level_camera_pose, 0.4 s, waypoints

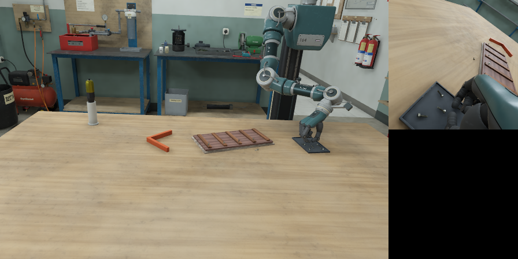R 514 511 1128, 0 99 -16, -93 -6 -35, 0, tips 18 36 107, 18 58 108, 6 44 74, -10 41 66, -22 39 59. Base. Camera 527, 2 38 92, 100 -4 0
R629628532500599484407494465000t500500500i500500500m500500500r500500500l500500500 B500500500

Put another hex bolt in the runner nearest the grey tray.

R629628531500599484406495468001m500500499
